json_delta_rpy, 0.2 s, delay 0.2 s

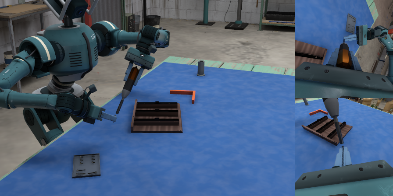R 488 -210 107, 33 80 -50, 95 -26 20, 2. L 490 -98 233, -1 -61 -79, -67 -59 46, 32. Base. Camera 1478 -1224 747, -58 73 -37, 78 62 -1

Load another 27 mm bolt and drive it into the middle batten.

{"right": {"grip": 0.00}, "left": {"position": {"x": 0.1, "y": -2.0, "z": -0.9}, "rotation": {"roll": -0.2, "pitch": -2.5, "yaw": -2.7}, "grip": 0.00}}
